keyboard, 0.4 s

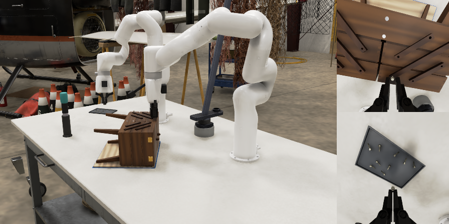R -393 555 2213, 0 98 -22, 98 4 21, 2. L -71 451 1591, -1 100 0, -17 0 99, 12. Camera 635, 0 27 96, 100 2 0

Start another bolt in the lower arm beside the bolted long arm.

R> a4 r7 s3 k1 e2 l1 x2 L> r8 q1
